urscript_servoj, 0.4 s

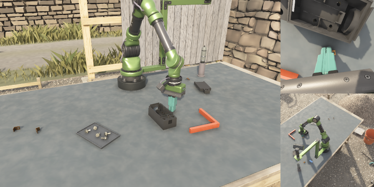R joints 3 30 14 115 -23 42 -115, 375 60 22, 0 0 -100, -84 -54 0, 0. Camera 1104 -386 493, -84 33 -43, 37 93 -1
servoj([0.0492, 0.5168, 0.2462, 2.0087, -0.3930, 0.7376, -2.0022])
rq_move(254)

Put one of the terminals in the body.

servoj([0.0533, 0.4923, 0.2499, 2.0002, -0.3906, 0.7749, -2.0077])
rq_move(255)
